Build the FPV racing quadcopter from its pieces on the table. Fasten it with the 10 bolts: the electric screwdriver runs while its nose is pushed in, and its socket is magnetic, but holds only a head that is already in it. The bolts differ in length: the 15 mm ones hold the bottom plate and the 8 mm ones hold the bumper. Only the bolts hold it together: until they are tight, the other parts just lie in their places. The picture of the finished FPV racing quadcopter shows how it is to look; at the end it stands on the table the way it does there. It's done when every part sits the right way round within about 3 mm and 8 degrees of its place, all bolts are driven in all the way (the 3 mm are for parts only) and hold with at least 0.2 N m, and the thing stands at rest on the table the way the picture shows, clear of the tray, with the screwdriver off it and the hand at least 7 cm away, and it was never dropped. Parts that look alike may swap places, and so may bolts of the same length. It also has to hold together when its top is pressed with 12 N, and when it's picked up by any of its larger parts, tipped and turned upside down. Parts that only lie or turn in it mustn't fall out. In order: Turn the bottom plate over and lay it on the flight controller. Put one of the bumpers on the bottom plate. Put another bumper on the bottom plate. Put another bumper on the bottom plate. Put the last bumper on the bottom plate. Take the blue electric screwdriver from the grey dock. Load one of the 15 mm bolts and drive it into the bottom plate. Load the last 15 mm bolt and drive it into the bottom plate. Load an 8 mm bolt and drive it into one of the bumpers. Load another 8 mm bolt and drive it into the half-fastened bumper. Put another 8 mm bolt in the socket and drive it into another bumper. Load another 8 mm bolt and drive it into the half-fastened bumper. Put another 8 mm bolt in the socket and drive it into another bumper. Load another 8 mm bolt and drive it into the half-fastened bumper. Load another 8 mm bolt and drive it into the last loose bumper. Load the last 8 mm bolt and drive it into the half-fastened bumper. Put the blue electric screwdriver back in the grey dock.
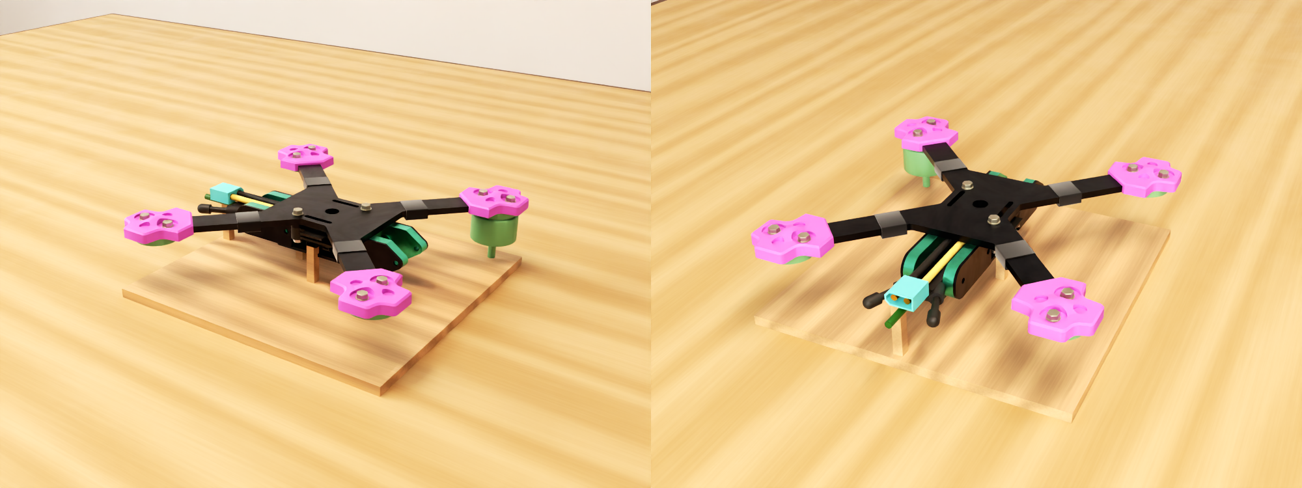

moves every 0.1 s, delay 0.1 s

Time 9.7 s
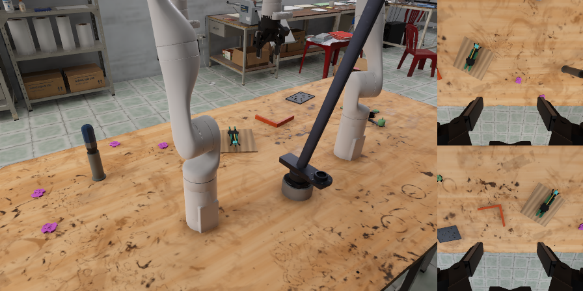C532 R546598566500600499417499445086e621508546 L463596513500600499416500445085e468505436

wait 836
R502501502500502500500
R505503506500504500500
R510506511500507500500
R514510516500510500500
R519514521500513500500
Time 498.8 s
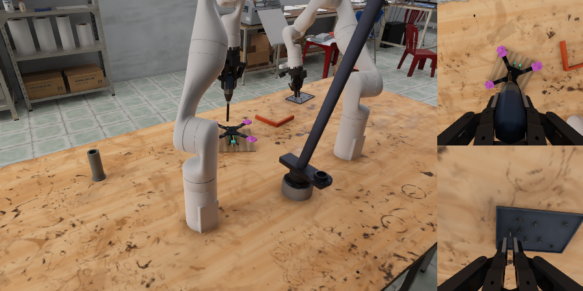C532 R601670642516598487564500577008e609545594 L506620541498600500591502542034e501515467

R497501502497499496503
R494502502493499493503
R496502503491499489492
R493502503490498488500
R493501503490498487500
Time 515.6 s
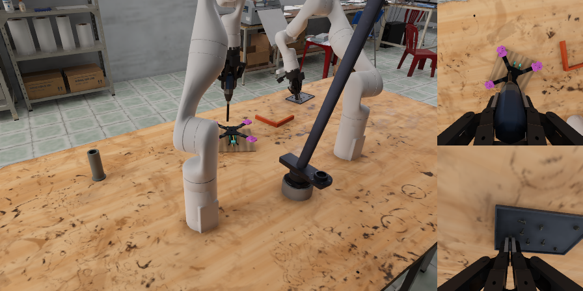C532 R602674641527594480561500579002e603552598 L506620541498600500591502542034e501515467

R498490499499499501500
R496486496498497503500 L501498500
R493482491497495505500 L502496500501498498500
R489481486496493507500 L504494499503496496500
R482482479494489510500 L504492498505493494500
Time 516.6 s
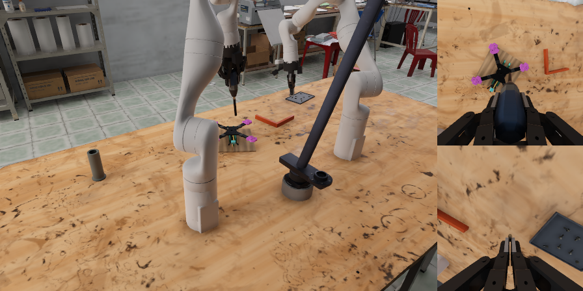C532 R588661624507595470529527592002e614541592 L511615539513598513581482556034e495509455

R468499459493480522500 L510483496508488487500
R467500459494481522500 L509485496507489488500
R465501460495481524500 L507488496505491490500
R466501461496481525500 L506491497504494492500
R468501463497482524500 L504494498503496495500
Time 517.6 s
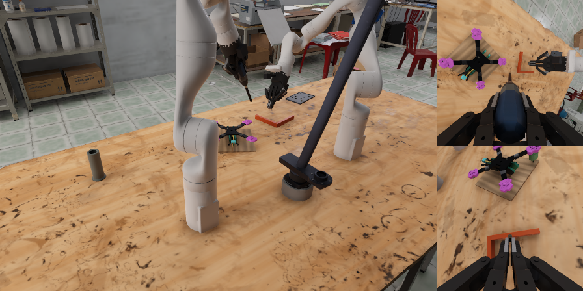C532 R554660582463576447438523575002e638550597 L517606537533589533556454569034e488504438

R481501475501491517500
R486502480501493513500
R491501486500496509500
R495501492500498506500
R498501497
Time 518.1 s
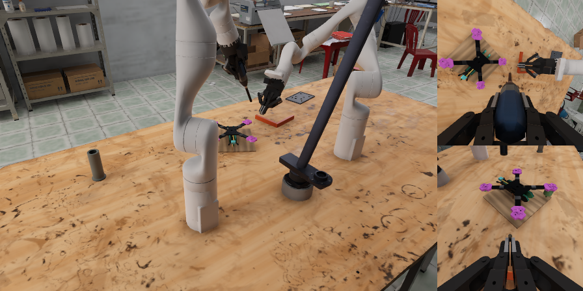C532 R545661569452565441423502564002e645562602 L517606537533589533556454569034e488504438

R499501498
hold
hold
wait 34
R500500500501499501500 L502499502500499500500
L505501506499499501500
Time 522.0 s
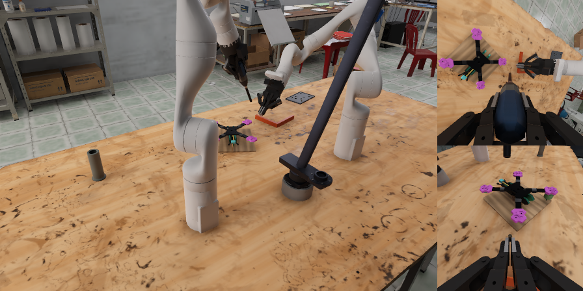C532 R544661569451564441423500564002e646564603 L517606537532589533556454569034e488504438

R500501500502499503500 L510503511497499503500
R500501501503499504500 L514505516495498504500
R500500501505499506500 L520506522494497505500
R498499501506498507500 L525509526492496506500
R499499501507498508500 L529512528492496507500
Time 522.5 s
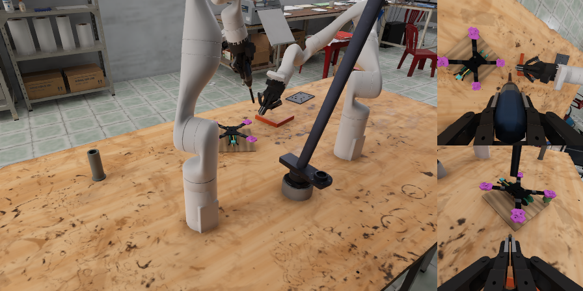C532 R544661569447564444422490561002e649565603 L524608545525593527556464575034e494507448

R498499501508498510500 L527514527493496507500
R499500502508498510500 L522514522494497506500
R499500501507498509500 L516514518496497504500
R499499501505498506500 L510513513498498502500
R499500500504499505500 L505511508499499501500
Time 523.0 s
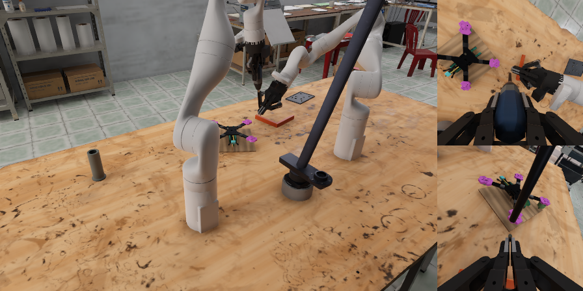C532 R543661569439561449423469555002e657570602 L536616557514598517554479582034e509517468

R499499501503499504500 L501506504
R500500500502499502500 L500503502500500500500e505503502
R500500500501500501500 L500502500
hold
hold
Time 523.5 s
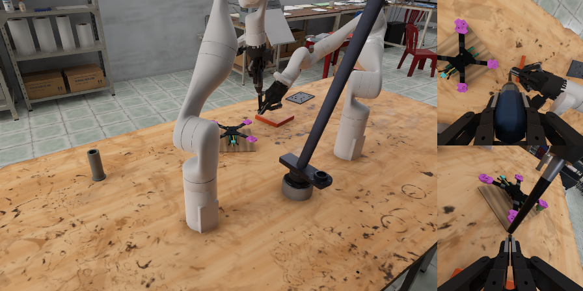C532 R543661570437560451424463553002e660572602 L537619559513598516554480582034e512520472

L499499500
hold
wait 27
R500499500
hold
R501498498
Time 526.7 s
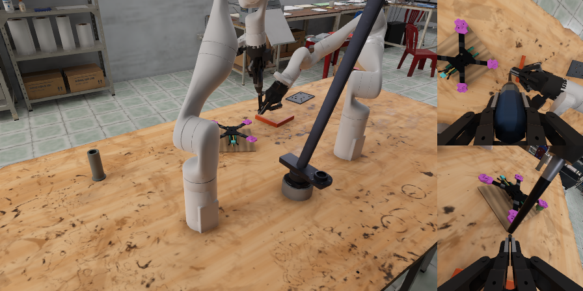C532 R543661570437560451424463553002e661572601 L537619559513598516554480582034e512520472

R501495497
R501494497
R501495498
R500497499
R499497500
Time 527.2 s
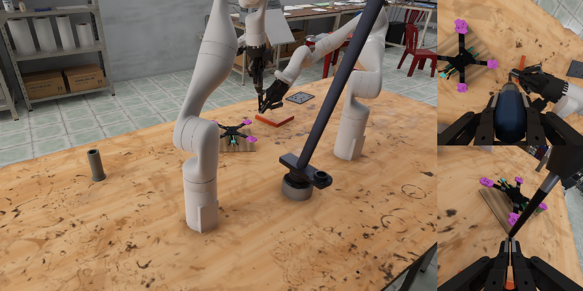C532 R544658568437560451424463553002e661570600 L537619559513598516554480582034e512520472

hold
R499499501
R499499501499500498500
R499500501496501495500
R500500500494502493500
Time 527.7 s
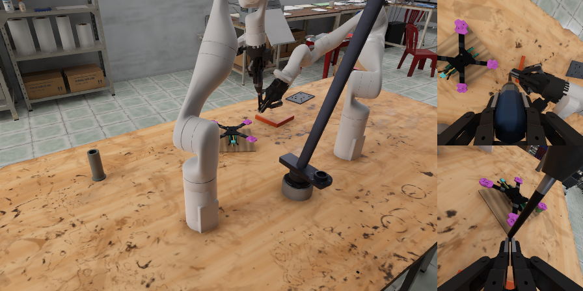C532 R543658569438561451423466554002e660569600 L537619559513598516553480582034e512520472

R501500500493503492500
R501499499492503490500
R500499499492503490500
R500499499492502491500
R501499500493502492500
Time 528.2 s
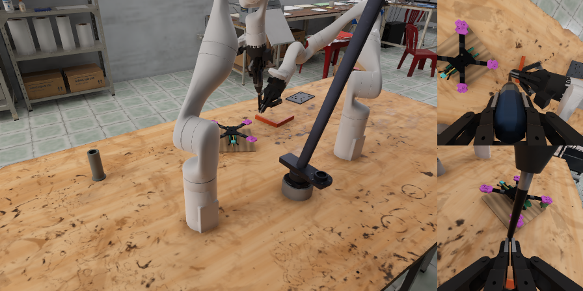C532 R544658568446564445422487561002e652564601 L537619559512598516554480582034e512520471

R501499499494502493500
R501499499496502495500
R501500499498501497500
R501500500499500499500
R500500500
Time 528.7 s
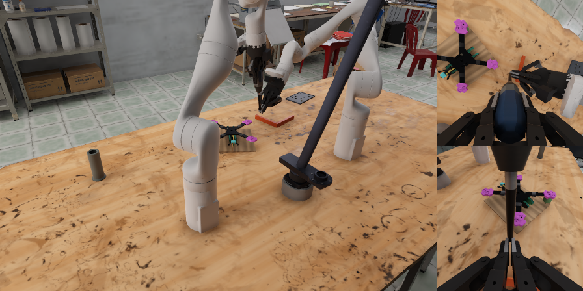C532 R544658568451564441423499563002e647561602 L537619559513598516554480582034e512520471

R500500500
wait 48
R500500500500500500503
hold
hold
R501499501
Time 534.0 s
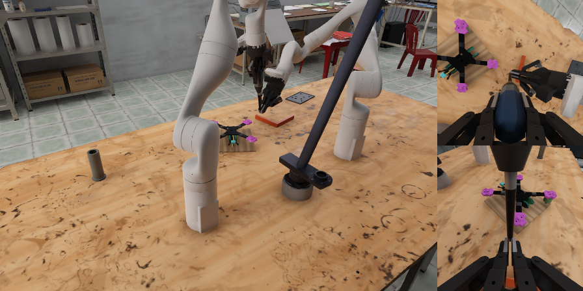C532 R544658568451564441423499563009e646562602 L537619559513598516554480582034e512520472

R501498502 L500497500
R501497502 L498496497500500500500
R500496502 L494496494499500501500
R497496500500499500500 L489496489498500502500
R492495498500498500500 L485497484497500502500
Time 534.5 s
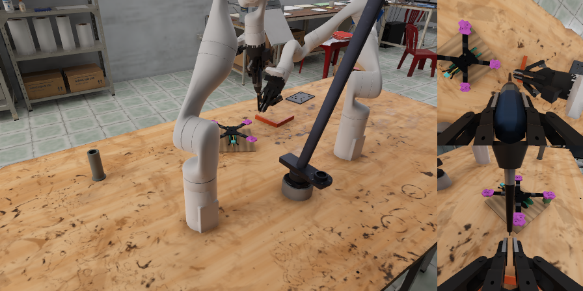C532 R544656569451564441423499563008e647561601 L535619557512598515554481582034e511520471

R485495492500497500500 L480497479496500503500
R479496489500497500500 L475499474495500504500
R472498484500496500500 L472500471495500504500
R468499481500496500500 L470501471494500504500
R467499479500495500500 L473503473494500505500
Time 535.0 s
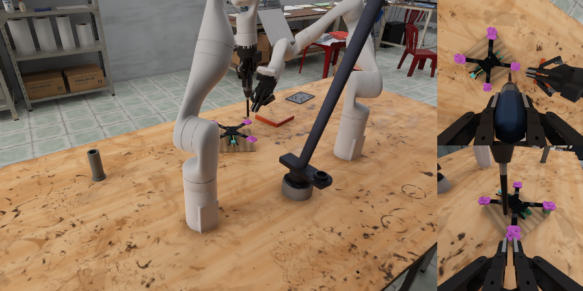C532 R534655563455564438419499559008e637561603 L523618544506600507555491583034e508515465

R468499481500495500500 L478504476495500504500
R467498481500496500500 L485504482497500503500
R467499479500496500500 L490504488498500502500
R470502479500496500500 L495505493
R475506482500497500500 L498504497499500501500
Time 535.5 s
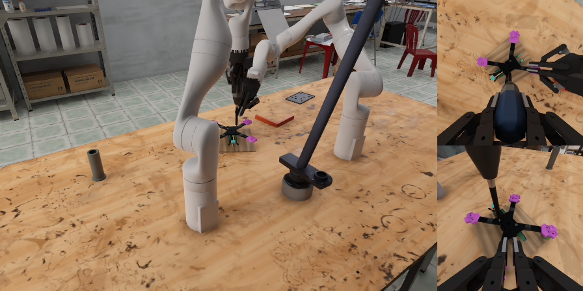C532 R516654552461564434414500551008e617562605 L514621534500600500555499584034e505513461

R481508486500498500500 L499503498
R486508487 L500502499
R491507491
R495506493
R497505496
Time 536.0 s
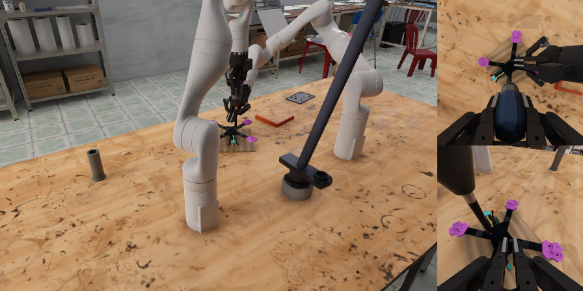C532 R508658545463564433413500549008e605565605 L514622533500600500555500584034e505513461

R499503497
hold
R500501500
hold
hold
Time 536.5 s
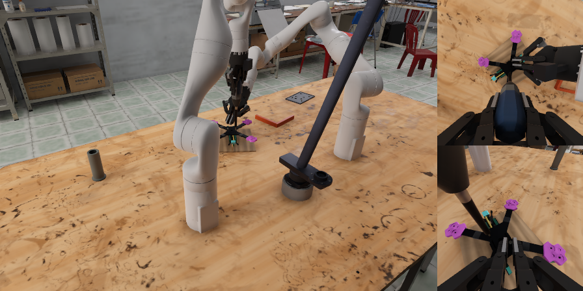C532 R508659544462564433413500549008e604566606 L514622533500600500555500584034e505513461

hold
hold
hold
hold
hold
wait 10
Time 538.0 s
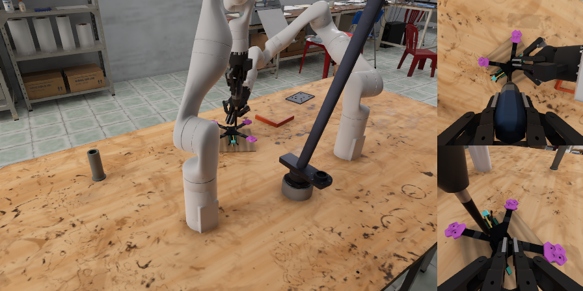C532 R508659544462564433413500549008e604567606 L514622533500600500555500584034e505513461

hold
hold
hold
hold
hold
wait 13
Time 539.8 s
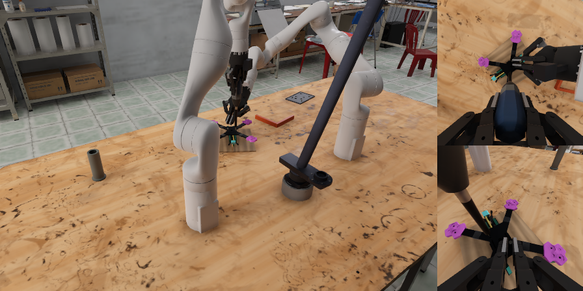C532 R508659544462564433413500549008e604567606 L514622533500600500555500584034e505513461

hold
hold
hold
hold
hold
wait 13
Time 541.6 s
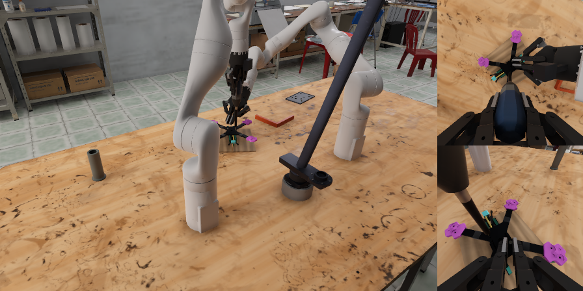C532 R508659544462564433413500549008e604567606 L514622533500600500555500584034e505513461

hold
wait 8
L500500500
R500501500 L500501500
R500502500 L499502500
R501504500 L499503501501500499500
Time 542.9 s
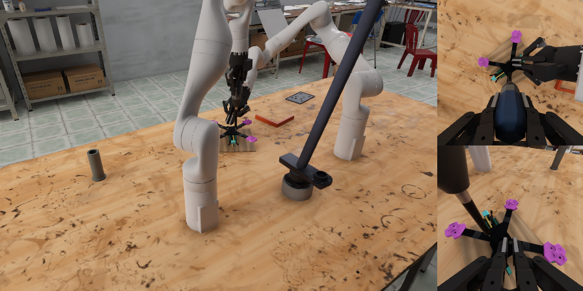C532 R508659544462564433413500549008e604567606 L514623533500600500555500584034e505513461

R500504500 L499503501
R500505500
R499505500 L500500499
R500505500
R500504500
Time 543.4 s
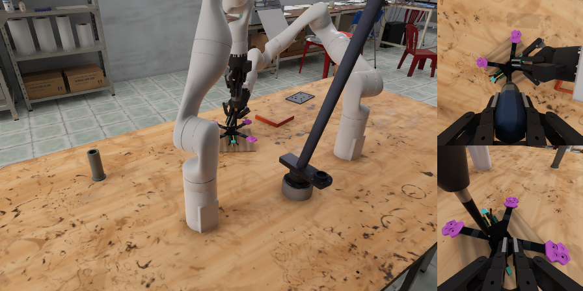C532 R508662544462564433413500549008e603568606 L513624534501600501555499584034e505513461

hold
hold
hold
hold
hold
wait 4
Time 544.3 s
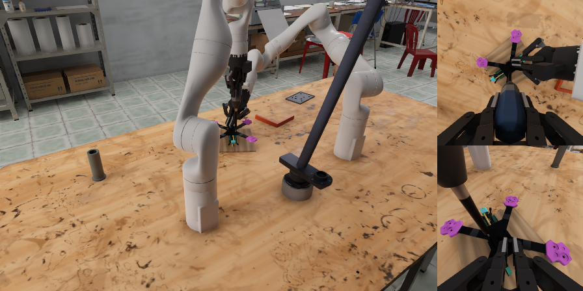C532 R508662544462564433413500549008e603569607 L513624533501600501555499584034e505513461

hold
hold
hold
hold
hold
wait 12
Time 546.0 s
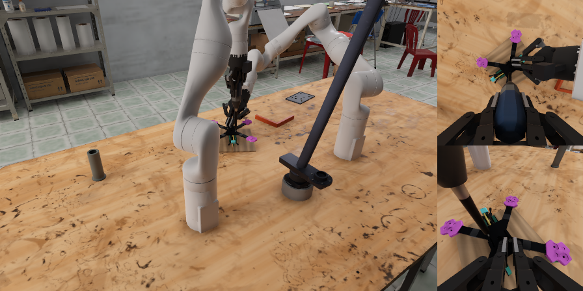C532 R508662544462564433413500549008e603569607 L513624533501600501555499584034e505513461

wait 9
L500500500
hold
L500501500
L500501500
L500501500
L500501500
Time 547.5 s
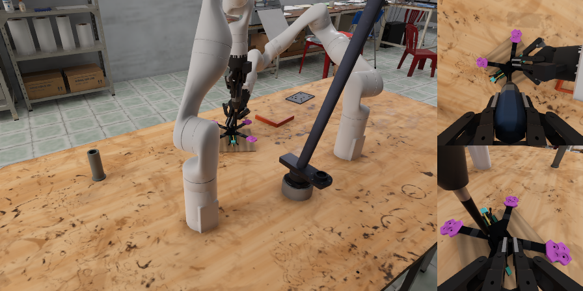C532 R508662544462564433413500549008e603569607 L513625533501600500555499584034e505513461

L500501500
L500501500
L500501500
hold
L500500500
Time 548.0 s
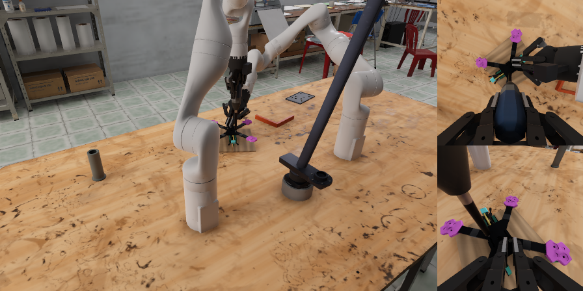C532 R508662544462564433413500549008e603569607 L513626533501600501555499584034e505513462

hold
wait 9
L500500500
L500502500
L500505500
L500506500
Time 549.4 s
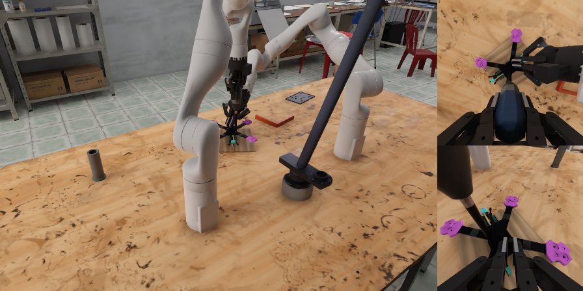C532 R508662544462564433413500549008e603569607 L513627533501600500555499584034e505513462

L500508500
hold
hold
hold
hold
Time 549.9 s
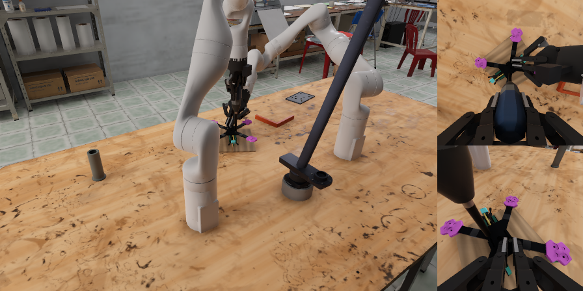C532 R508662544462564433413500549008e603569607 L513628533501600500555500584034e505514463

L500505500
hold
hold
hold
L500505500
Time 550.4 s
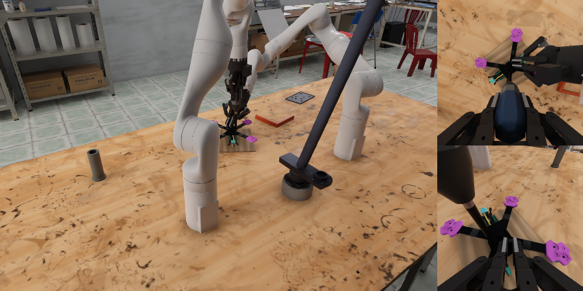C532 R508662544462564433413500549008e603569607 L513628533501600500555500584034e505514463

hold
hold
hold
hold
hold
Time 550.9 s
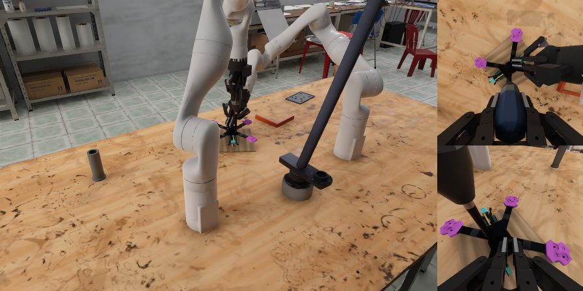C532 R508662544462564433413500549008e603569607 L513628533501600500555500584034e505514463

hold
hold
hold
hold
hold
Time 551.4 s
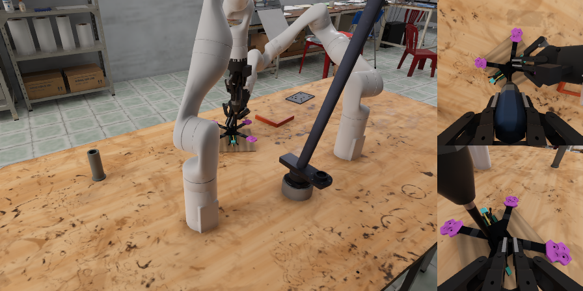C532 R508662544462564433413500549008e603569607 L513628533501600500555500584034e505514463

hold
hold
hold
hold
L500505500
